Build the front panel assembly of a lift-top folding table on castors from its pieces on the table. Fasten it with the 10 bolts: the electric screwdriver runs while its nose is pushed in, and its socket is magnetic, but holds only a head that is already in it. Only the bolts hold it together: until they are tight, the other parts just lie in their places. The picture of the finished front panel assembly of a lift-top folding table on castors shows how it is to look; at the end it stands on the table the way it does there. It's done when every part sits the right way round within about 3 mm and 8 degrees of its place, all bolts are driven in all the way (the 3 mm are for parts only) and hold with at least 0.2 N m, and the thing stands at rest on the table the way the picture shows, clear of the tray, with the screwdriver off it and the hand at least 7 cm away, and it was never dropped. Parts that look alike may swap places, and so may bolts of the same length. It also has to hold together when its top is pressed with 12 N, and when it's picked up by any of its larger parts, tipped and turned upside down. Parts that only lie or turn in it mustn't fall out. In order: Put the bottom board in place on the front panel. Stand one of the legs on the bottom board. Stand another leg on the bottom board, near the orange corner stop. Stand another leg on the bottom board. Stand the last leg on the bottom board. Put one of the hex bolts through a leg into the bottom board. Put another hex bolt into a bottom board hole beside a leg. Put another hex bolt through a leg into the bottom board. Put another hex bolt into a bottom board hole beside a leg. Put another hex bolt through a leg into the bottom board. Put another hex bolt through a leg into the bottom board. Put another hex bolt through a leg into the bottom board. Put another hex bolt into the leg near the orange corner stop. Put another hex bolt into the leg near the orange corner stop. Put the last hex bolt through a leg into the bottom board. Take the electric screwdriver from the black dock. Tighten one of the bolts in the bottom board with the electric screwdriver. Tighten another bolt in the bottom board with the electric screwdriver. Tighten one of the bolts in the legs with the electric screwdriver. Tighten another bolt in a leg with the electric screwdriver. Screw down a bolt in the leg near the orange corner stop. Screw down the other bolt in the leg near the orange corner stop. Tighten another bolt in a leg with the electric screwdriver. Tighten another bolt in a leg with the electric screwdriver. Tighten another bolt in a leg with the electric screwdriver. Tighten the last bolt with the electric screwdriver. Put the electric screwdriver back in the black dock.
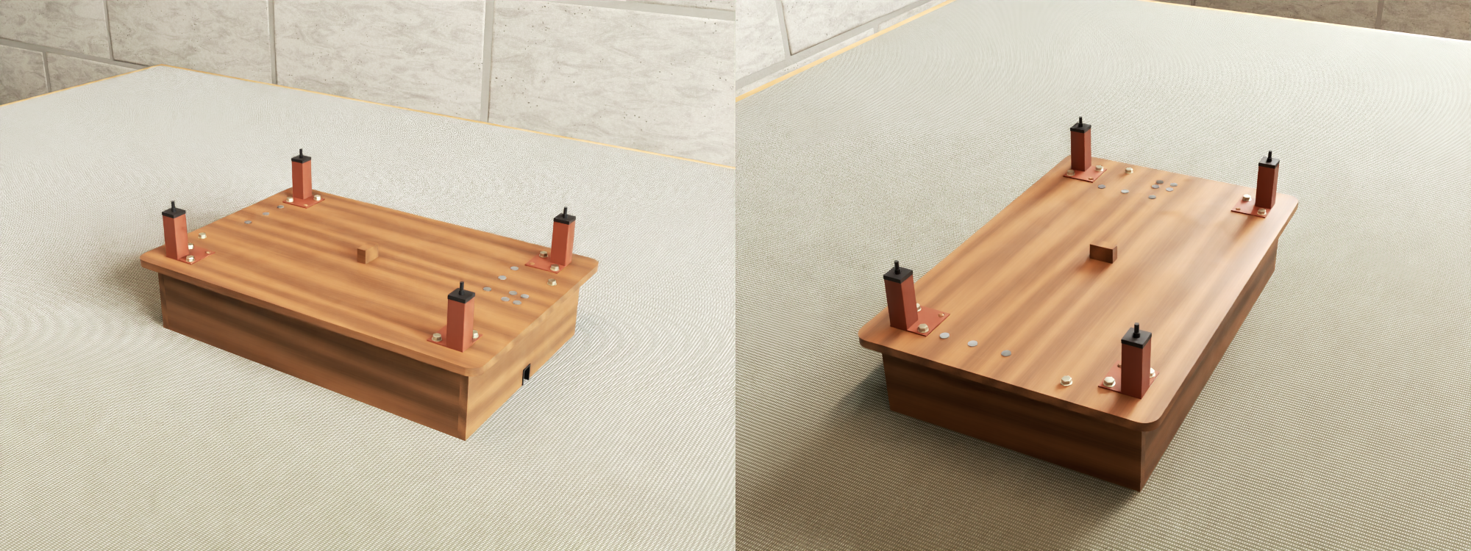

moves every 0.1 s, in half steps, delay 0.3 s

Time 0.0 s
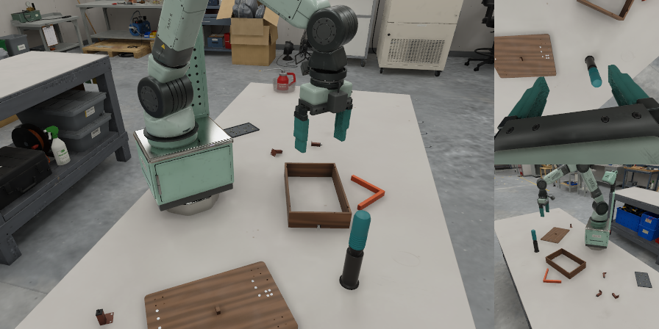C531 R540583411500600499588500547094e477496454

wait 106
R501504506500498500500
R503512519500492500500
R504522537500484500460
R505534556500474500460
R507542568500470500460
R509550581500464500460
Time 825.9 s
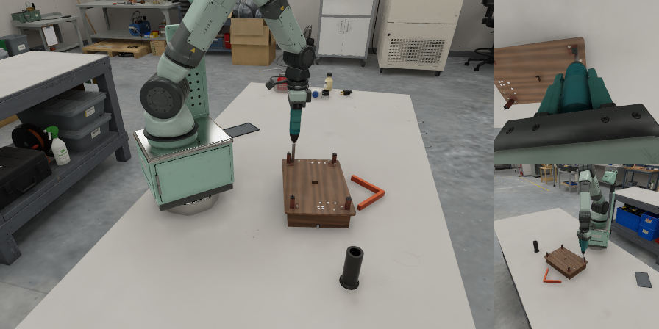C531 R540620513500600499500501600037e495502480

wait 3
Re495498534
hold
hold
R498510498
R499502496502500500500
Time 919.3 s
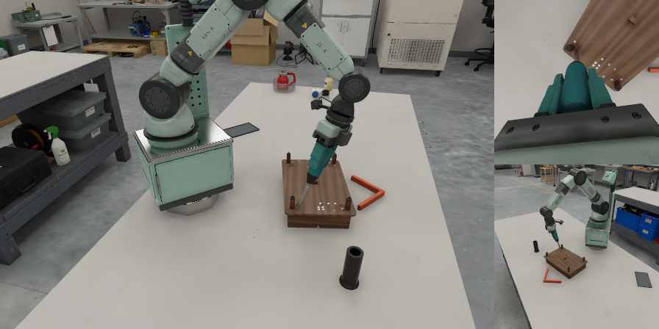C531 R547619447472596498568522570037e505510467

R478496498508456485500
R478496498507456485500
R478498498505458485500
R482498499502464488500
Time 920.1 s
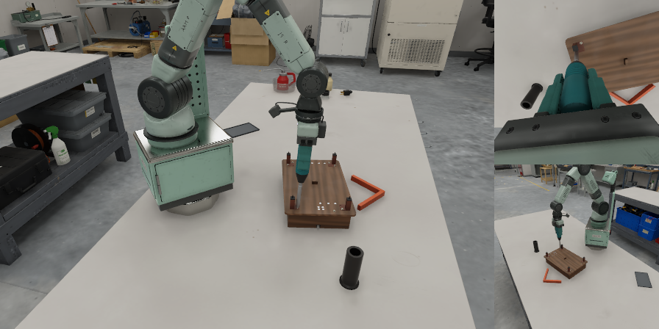C531 R537618446499600499508501600037e486498461

hold
hold
hold
hold
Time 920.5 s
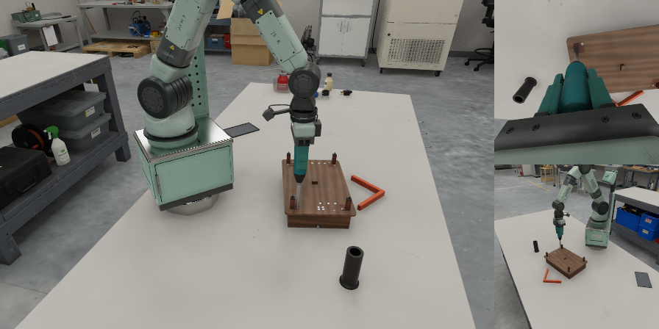C531 R536618446502600499500501600037e484497461

hold
R498498500
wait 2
R500498500
R500502500
R500508500
R500512500
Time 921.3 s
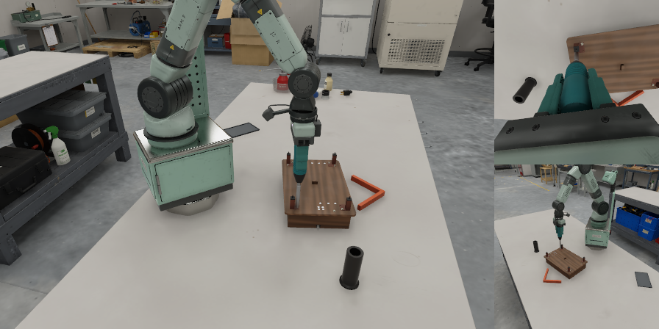C531 R536618446502600499500501600037e484497461

hold
R500508500
R498510500
hold
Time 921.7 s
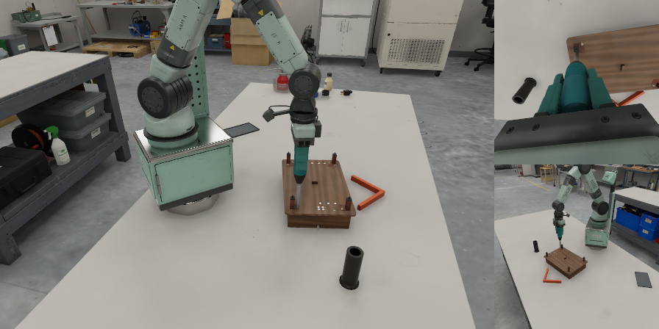C531 R536619446501600499500501600037e485497460

R498510500
hold
hold
R498512502
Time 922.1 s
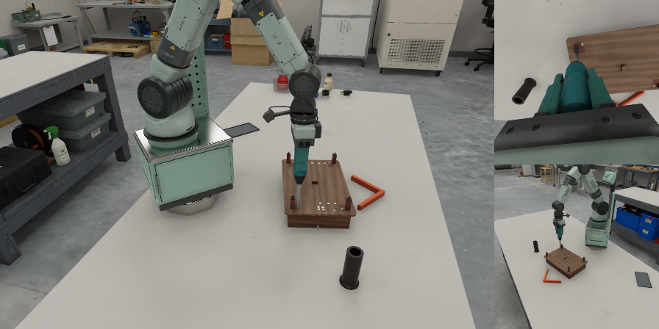C531 R536619446502600499500501600037e485498460

hold
hold
hold
hold
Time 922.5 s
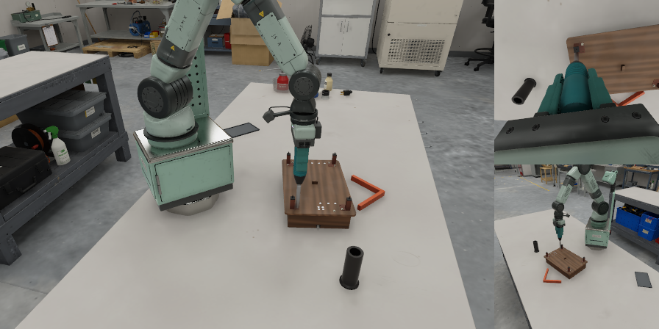C531 R536619446501600499500501600037e485498460

hold
R498512500
hold
hold
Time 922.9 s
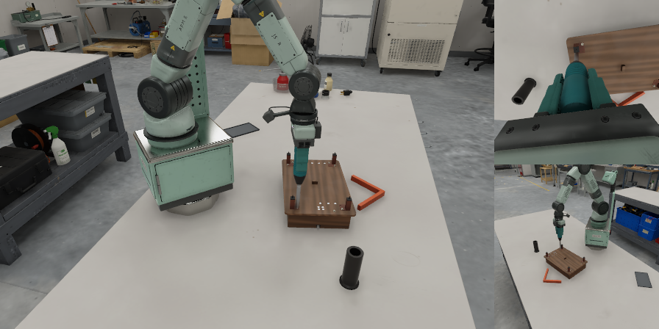C531 R536619446502600499500501600037e485498460

hold
hold
hold
hold
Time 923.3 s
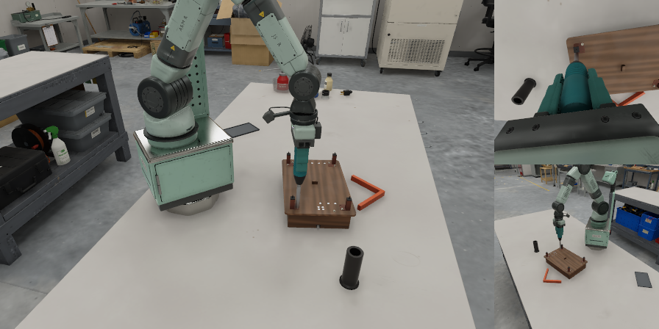C531 R536619446502600499500501600037e485498460

R498512500
hold
hold
hold
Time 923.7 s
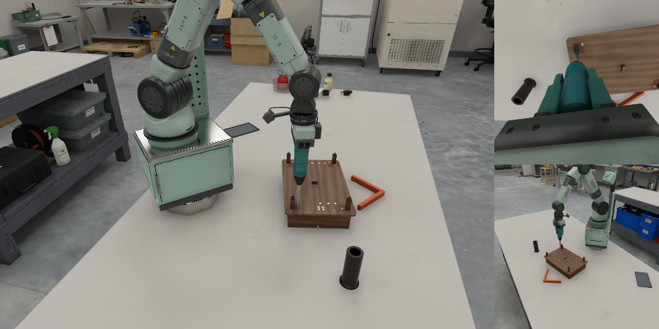C531 R536619446502600499500501600037e485498460

hold
hold
R498512502
hold
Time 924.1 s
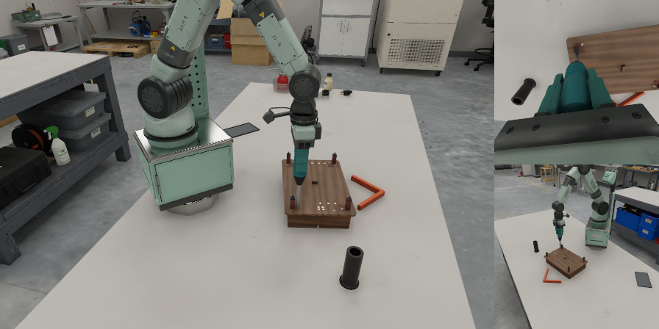C531 R536620446501600499500501600037e485498460

hold
hold
hold
hold
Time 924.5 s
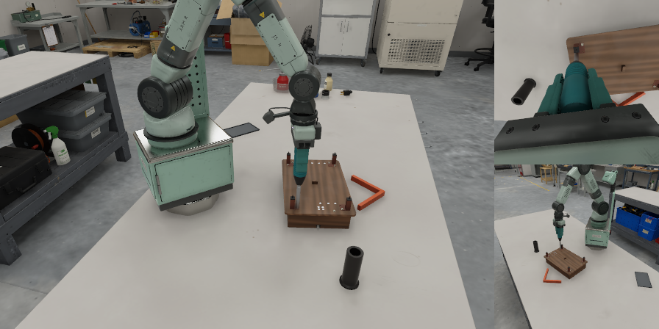C531 R536620446502600499500501600037e486498460

hold
R498512500
hold
hold
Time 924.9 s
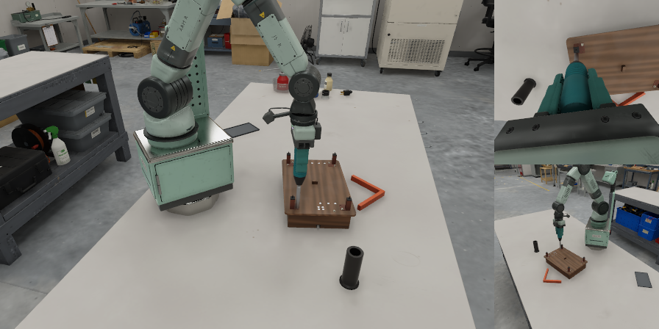C531 R536620446502600499500501600037e486498460

hold
hold
hold
hold
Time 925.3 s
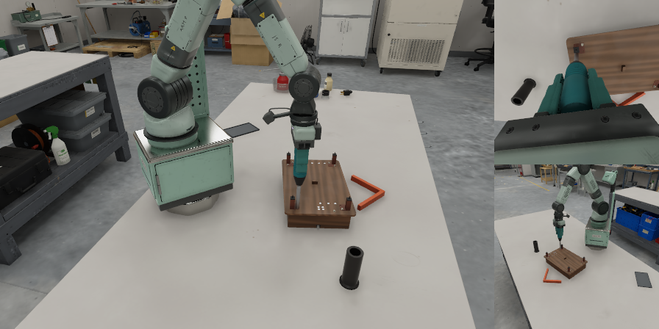C531 R536620446501600499500501600037e486498460

hold
hold
hold
R498512500
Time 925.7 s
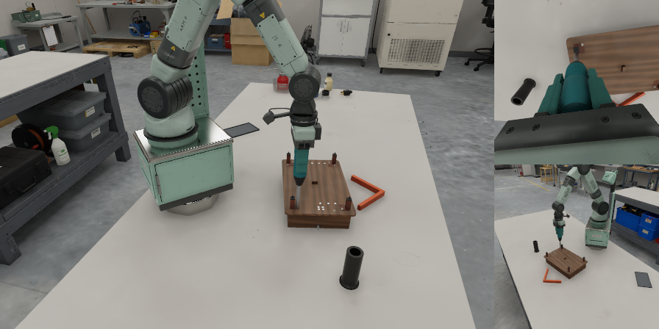C531 R536620446502600499500501600037e486498460

hold
hold
hold
hold
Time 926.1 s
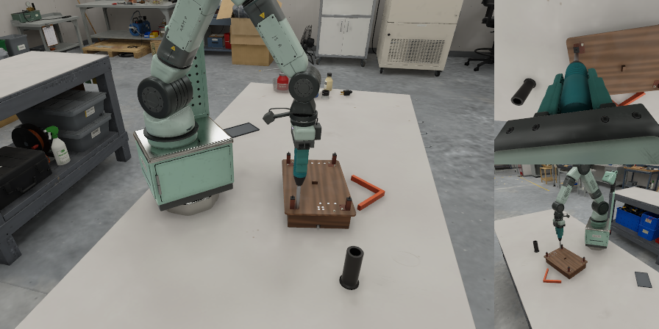C531 R536620446501600499500501600037e486498460

hold
Re501508472
hold
R498512500
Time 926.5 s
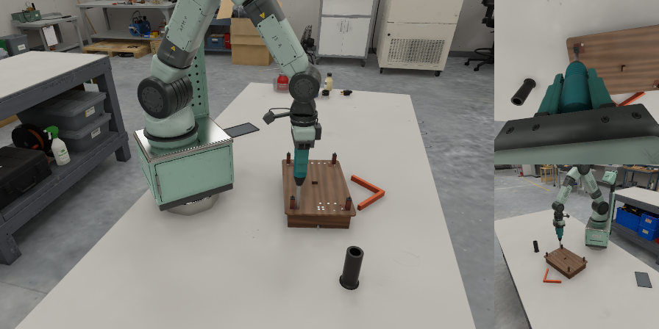C531 R536620446501600499500501600037e486498460

R498510502
R498502498502498500500
R499496492508498501500
R499500482516500501500
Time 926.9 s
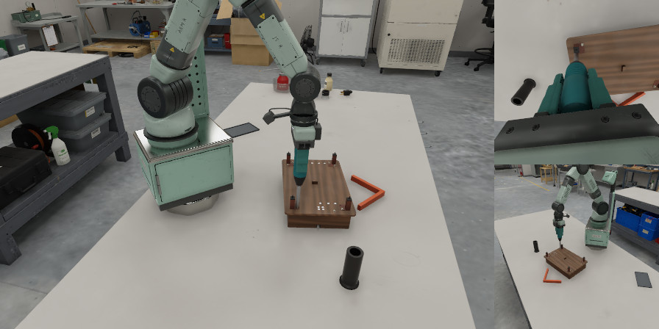C531 R536620446501600499500501600037e485498457

R501504472524500500500
R500508464530500501500
R501510460532500501500
R501512460532500501500
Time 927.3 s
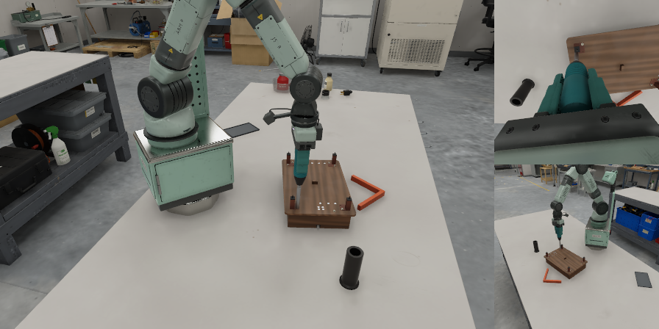C531 R536619443501600508499492600037e483500449

R502512464529500499500
R500508474520500499500
R501504484510500500500
R501498494504500499500
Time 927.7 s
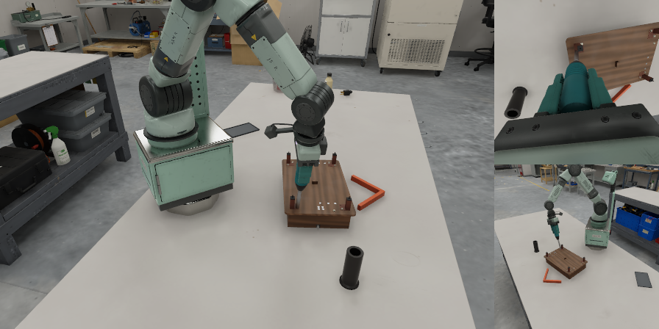C531 R536621434501594533499467594037e481508432

R500490498
R500484502496500499500
R499482504
R499488504498500500500
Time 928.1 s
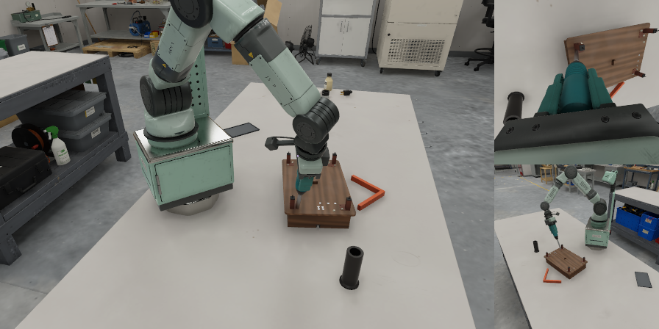C531 R536622431501592540499460592037e481511428

hold
R500498500
hold
hold
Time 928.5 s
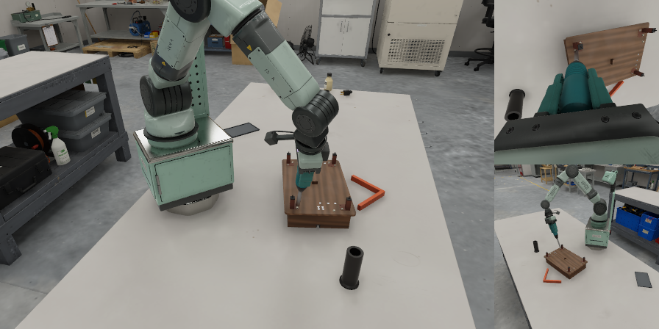C531 R536619432502592538499462592037e480508430

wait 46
R502490502496500499500
R503474509490500500500
R504456515484502499500
R505438519478504500500
R515438496475512502500
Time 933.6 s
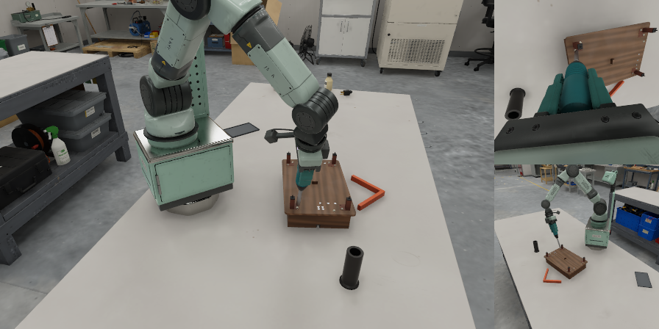C531 R536616433502594535499465594037e480506434

R534458453479526503500
R547476423483534503500
R551486411485536504500
R554488407486536502500
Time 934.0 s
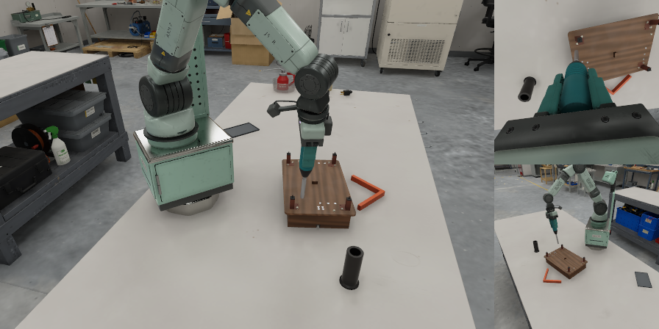C531 R540605431503598518510482598037e478499445

R553490411488534502500
R552492415489534504500
R551492425491530503500
R543496434491526503500
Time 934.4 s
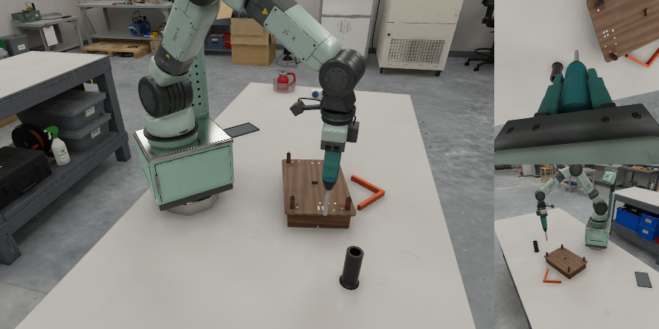C531 R552602411504600507536493593037e486506441

R535500445493520503500
R525508461495514503500
R511514482496508501500
R505512493
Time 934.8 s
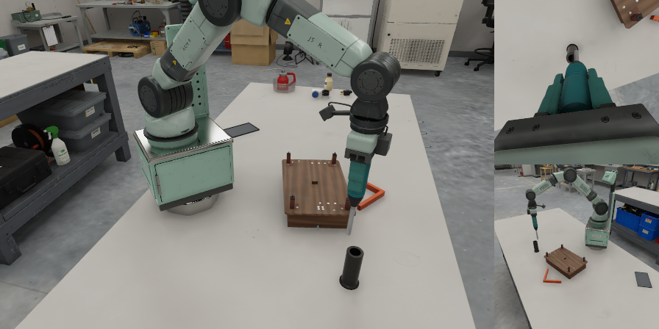C531 R561602396501600500554499584037e496515436

R503506496
R500502498
hold
R500500500
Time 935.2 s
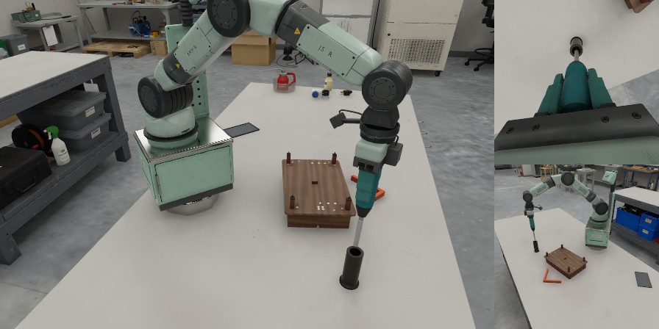C531 R563605393501600498557501582037e498518435

hold
hold
R500498500500502500500
hold
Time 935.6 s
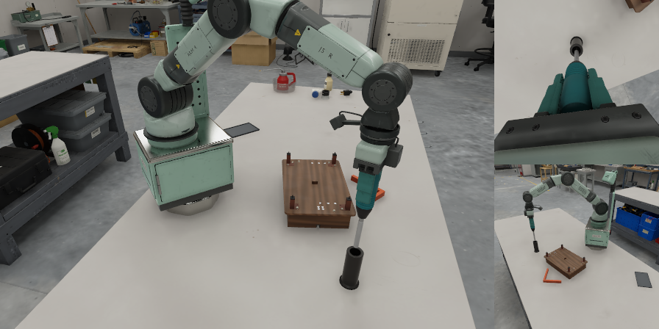C531 R563605393501600498557501582037e498518435

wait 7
R500500500
R498516500
R496534497500498498500
R496548497
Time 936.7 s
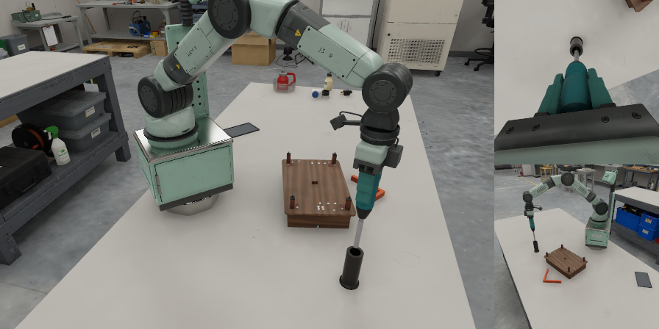C531 R563605393501600498558501581037e498518435

R500554500
R500556500
R500554500
R500554500
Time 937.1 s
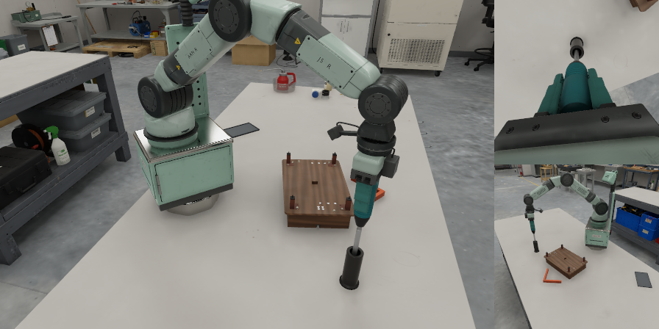C531 R562614393501600499557500582037e500522433

R500546500
R500538500
R500532500
R500526500
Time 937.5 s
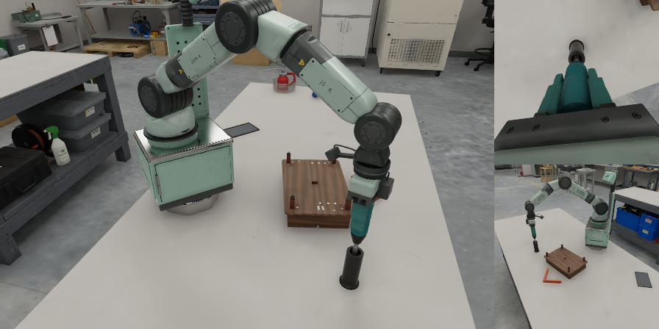C531 R563626393501600499557500582037e503527431

R500516500
R500508500
hold
hold
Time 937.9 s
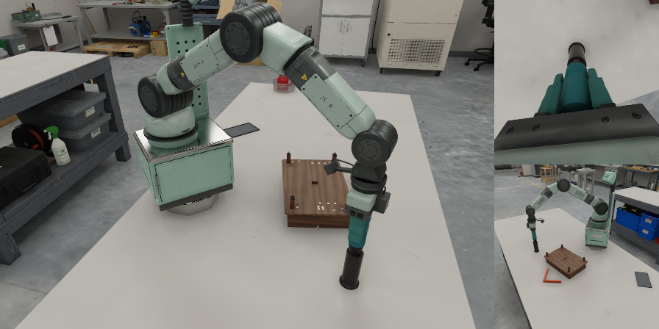C531 R563633393502600499557500582037e504530430

hold
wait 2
R498500502500500502524
hold
hold
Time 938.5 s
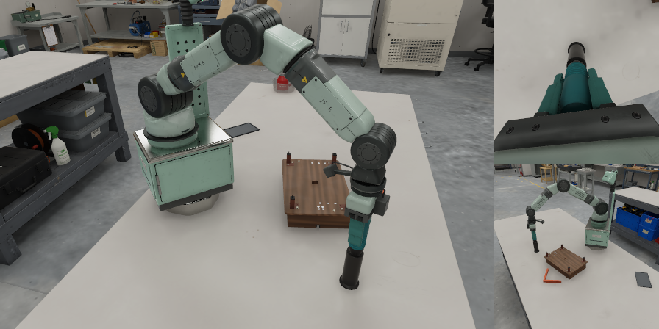C531 R563634393502600498557500582037e504530429

hold
hold
hold
R500498500
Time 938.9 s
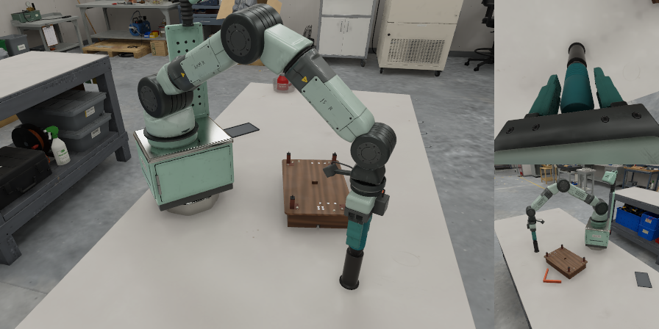C531 R562634393501600498557501582061e504530430

R500486500
R500468500
R500450498
R500436498
R500430500
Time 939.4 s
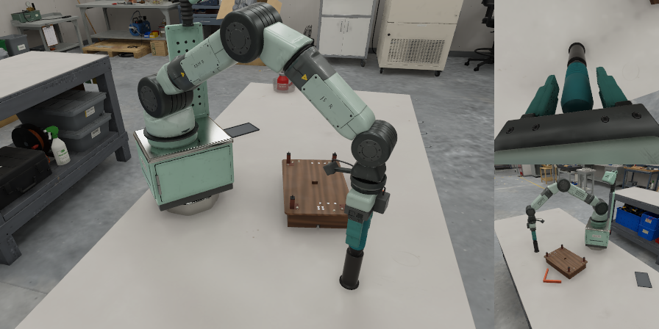C531 R562632393501600498557501582061e504529430

R500430500
R500438500
R500452500
R500462500
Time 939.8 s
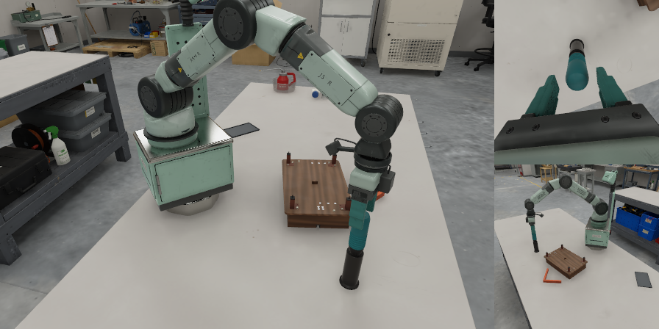C531 R562618393501600498557501582061e501523432

R500474500
R500486500
hold
hold
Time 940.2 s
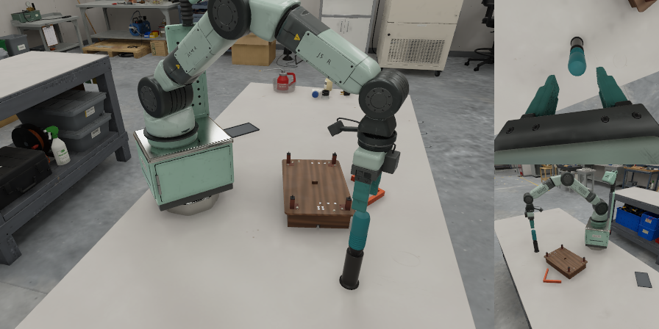C531 R562607393501600498557501582061e498518435

hold
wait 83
R500500500500498500500
R500500500500484500500
R500498500500466500500
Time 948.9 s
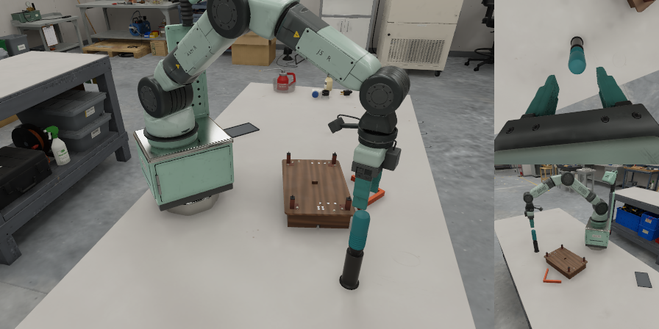C531 R562607393501600498557501582061e498518435

R500498500500446500500
R500498500500430500500
R500498500500418500500
R500498500500412500500
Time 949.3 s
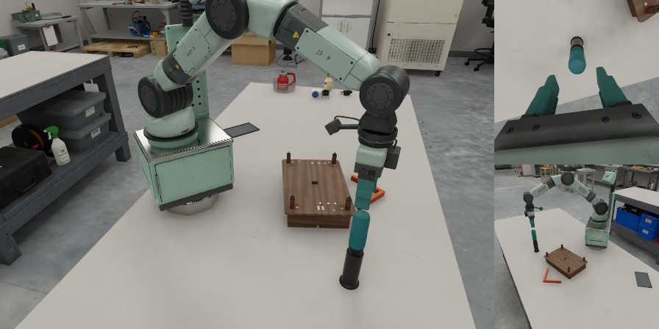C531 R562606393502600499535501594061e497518433

R500498500500412500500
R500498500500420500500
R500498502500430500500
R500498502500444500500
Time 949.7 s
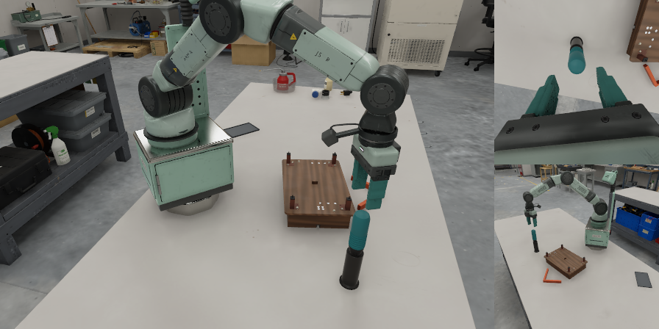C531 R562606393502600500471501596061e494519429

R500498500500456500500
R500500500500468500500
R500500500500484500500
hold
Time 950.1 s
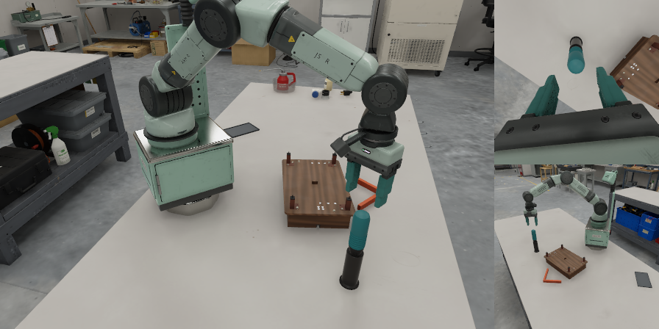C531 R562605393502600501435501576061e492520427

hold
R500500500500500500500
hold
hold
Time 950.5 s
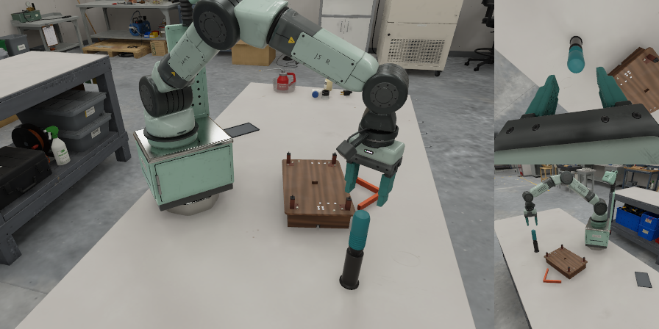C531 R563605393502600501427501568061e492520426

hold
hold
hold
hold
